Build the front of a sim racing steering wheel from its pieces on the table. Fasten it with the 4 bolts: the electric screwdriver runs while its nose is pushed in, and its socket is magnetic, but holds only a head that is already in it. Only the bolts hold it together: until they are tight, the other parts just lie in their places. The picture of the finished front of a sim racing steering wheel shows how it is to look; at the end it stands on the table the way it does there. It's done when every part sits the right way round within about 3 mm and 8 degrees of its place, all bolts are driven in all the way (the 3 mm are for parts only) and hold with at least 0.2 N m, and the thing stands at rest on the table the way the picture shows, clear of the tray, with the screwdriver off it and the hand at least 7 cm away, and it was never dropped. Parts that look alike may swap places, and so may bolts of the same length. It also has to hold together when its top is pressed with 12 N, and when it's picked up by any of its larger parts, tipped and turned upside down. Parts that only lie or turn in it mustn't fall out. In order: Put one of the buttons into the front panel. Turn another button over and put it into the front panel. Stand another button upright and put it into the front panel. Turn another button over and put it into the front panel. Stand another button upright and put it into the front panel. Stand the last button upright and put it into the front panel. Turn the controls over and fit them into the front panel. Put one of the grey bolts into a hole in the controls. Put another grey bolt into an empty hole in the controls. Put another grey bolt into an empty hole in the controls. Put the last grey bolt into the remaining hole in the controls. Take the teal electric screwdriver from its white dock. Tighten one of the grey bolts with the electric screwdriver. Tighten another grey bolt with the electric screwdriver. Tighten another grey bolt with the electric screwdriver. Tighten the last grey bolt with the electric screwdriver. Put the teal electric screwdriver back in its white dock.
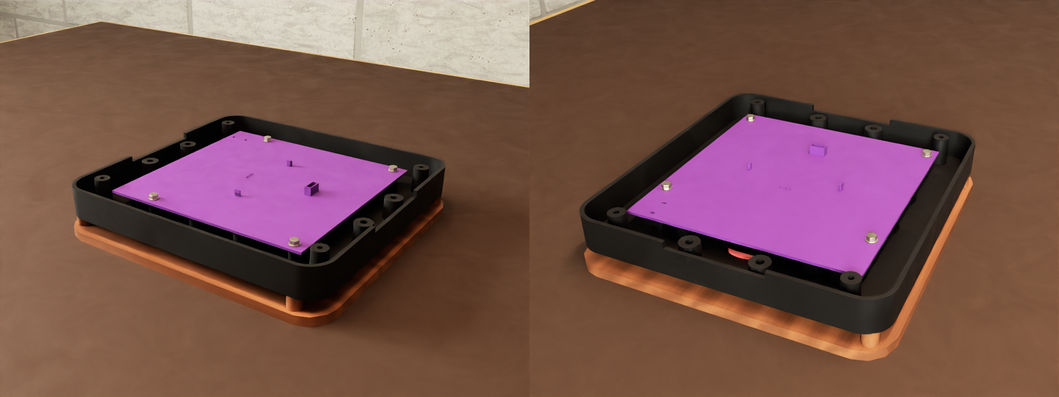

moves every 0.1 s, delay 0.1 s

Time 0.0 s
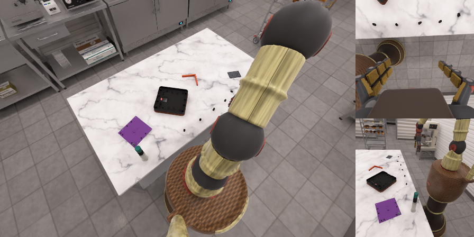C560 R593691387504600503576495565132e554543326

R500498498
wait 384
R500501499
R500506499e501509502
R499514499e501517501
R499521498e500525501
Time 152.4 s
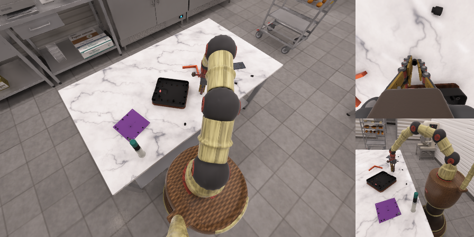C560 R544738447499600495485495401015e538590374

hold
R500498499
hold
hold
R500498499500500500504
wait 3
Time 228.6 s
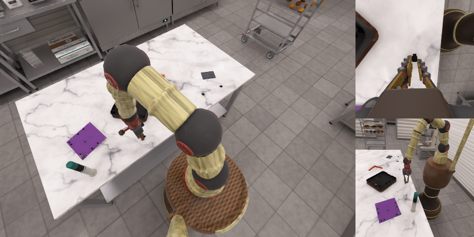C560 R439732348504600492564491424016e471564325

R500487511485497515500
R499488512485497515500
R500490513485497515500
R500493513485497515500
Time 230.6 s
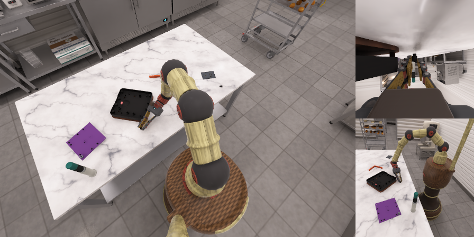C560 R437732365444536426580502441016e496614372

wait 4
R500498498
R500499497
R500500497
R501502498
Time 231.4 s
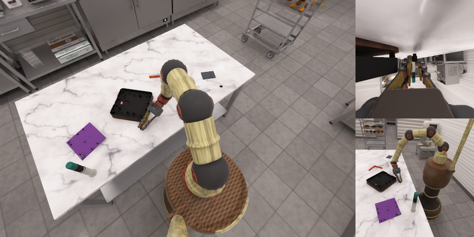C560 R437732365444537426580502440016e496614372

R501502499
R500502499
R500502499
R500498499
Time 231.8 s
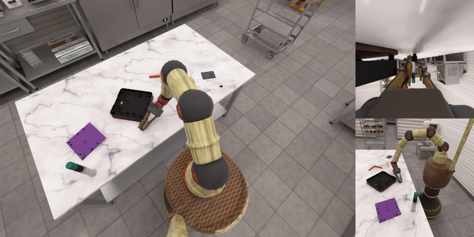C560 R437734365444537426580502441016e496615372

hold
hold
hold
hold
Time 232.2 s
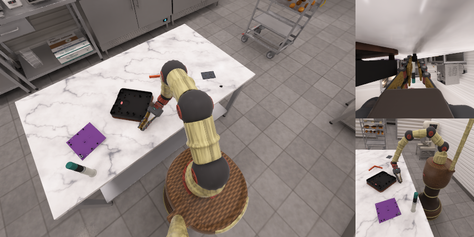C560 R437734365444537426580502440016e496615372

hold
hold
R500499499500500500514
hold
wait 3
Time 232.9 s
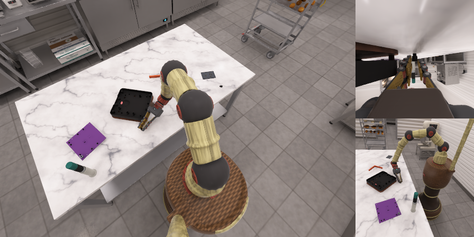C560 R437734365444537426580502440022e496615372

hold
hold
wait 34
R500498499501500499500
R500498499503500498500
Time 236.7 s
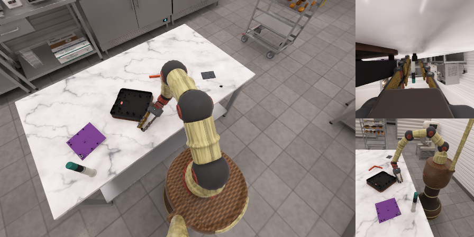C560 R437734365444537426580502440030e496615372

R500498499506499495500
R500498498509499492500
R500499497513500489500
R499498497515500488500
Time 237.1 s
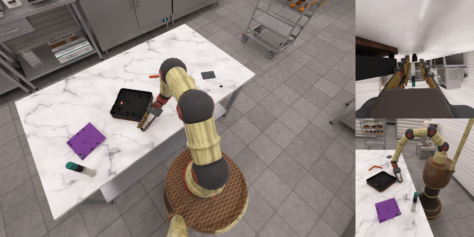C560 R437734365446543428580501441029e495609370

R499498497516499487500
R499498498516499487500
R499498498516499487500
R499498498516500487500
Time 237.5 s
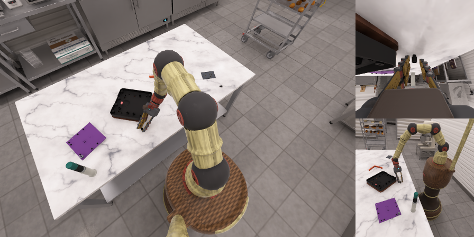C560 R437735364457568440581500441030e491594362

R499498498516500486500
R499497498516500486500
R500497498516500486500
R501498499516500487500
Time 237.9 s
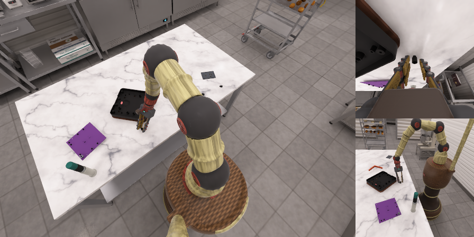C560 R436736364471586457580498440030e486582351

R500499499516499487500
R500498499516499487500
R500498498515500487500
R500498498514500487500
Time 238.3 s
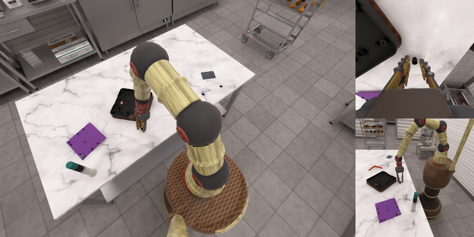C560 R437736364487597478580497440030e479574342

R500498498512500489480
R500498499509500492500
R501498499506500495500
R502498500
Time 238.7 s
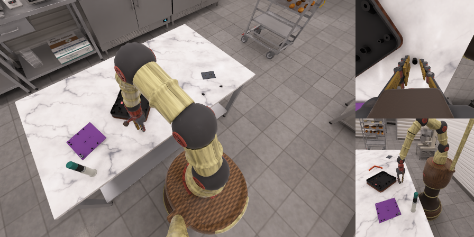C560 R437736365502600494579495439030e472570336

hold
hold
hold
hold
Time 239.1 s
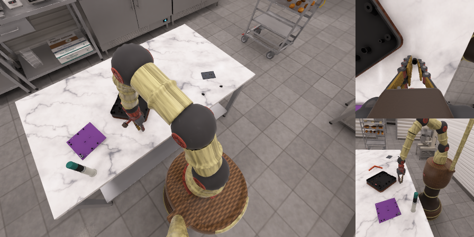C560 R437736365504600497579495439016e471570334

hold
R501498500500500500492
hold
hold
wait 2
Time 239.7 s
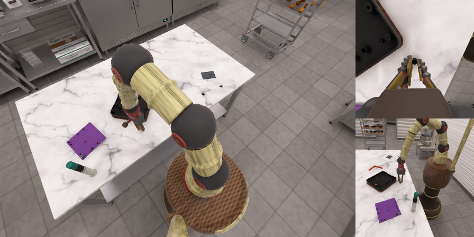C560 R437736365504600497579495439015e471570334

hold
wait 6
R502496500
R502494500
R502489500
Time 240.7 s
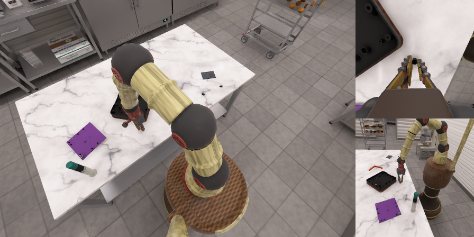C560 R437736365504600497579495439015e471570334

R501485501
R499477507
R497472514500499500500
R494470526
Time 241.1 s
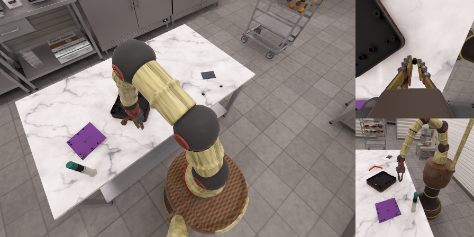C560 R436729366504600497579495439015e473566333

R491471535500498500500
R488474543
R487477547500498500500
R485482549500498500500
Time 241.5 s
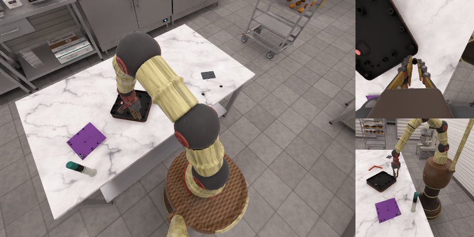C560 R433719379504600497580495441015e476563335

R483485550
R483490551501499500500
R484493553501498500500
R484497554
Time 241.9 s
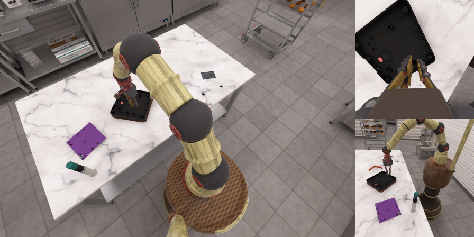C560 R425714401504600496582494443015e475568343

R485500555501498501500
R485508552501498501500
R487515548501498501500
R490522540
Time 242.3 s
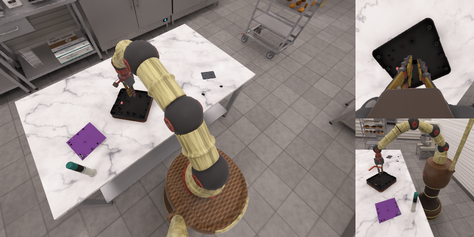C560 R419716422504600496583494445015e472581354

R492525532501499501500
R495524519
R498521509
R500515501
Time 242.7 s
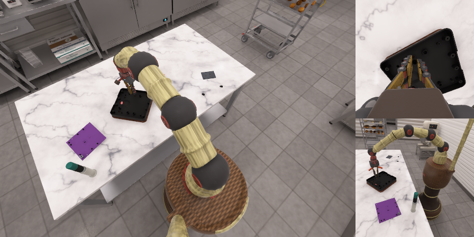C560 R416726433504600496584494446015e469597361

R501509499
R501503499
hold
hold
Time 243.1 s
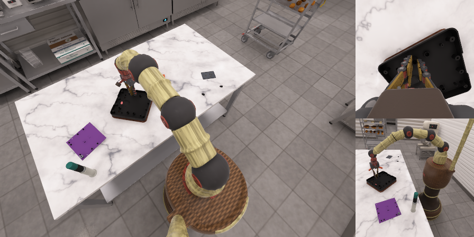C560 R415729434504600497584495446015e468601363

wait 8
R501499499
R500500499
hold
hold
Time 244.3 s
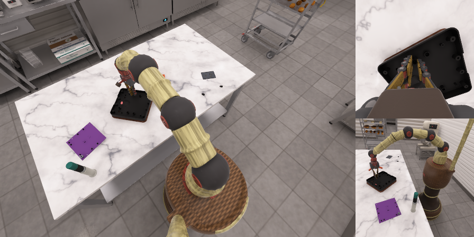C560 R415730434504600497584495446015e468601363

R501499500
R501499499
R500499499
R500499499
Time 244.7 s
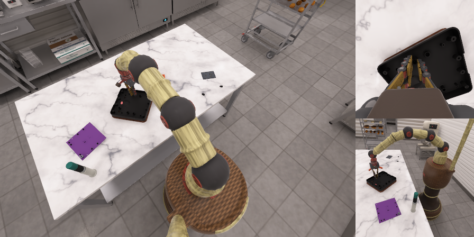C560 R415730434504600497584495446015e468602363

R501499498
R503500499
hold
R503499501
